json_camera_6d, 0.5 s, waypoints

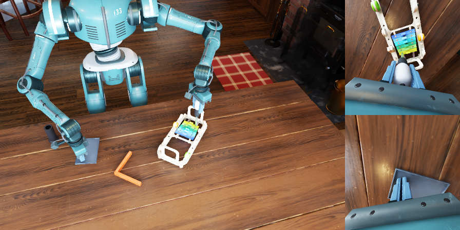R -420 199 1263, -2 69 72, -57 -60 56, 3. L 120 -34 1291, -3 69 73, -55 -61 56, 34. Base. Camera 1074, 2 -69 -72
{"right": {"position": [-0.420, 0.199, 1.263], "rotation": [-0.824, 0.396, -0.405, -0.566, -0.605, 0.560], "gripper": 0.003}, "left": {"position": [0.120, -0.034, 1.291], "rotation": [-0.832, 0.389, -0.396, -0.555, -0.615, 0.561], "gripper": 0.034}, "base": [0.000, 0.000, 0.000]}

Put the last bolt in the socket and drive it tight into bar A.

{"right": {"position": [-0.420, 0.197, 1.259], "rotation": [-0.824, 0.397, -0.405, -0.566, -0.603, 0.562], "gripper": 0.000}, "left": {"position": [0.120, -0.035, 1.291], "rotation": [-0.832, 0.390, -0.395, -0.555, -0.614, 0.561], "gripper": 0.000}, "base": [0.000, 0.000, 0.000]}
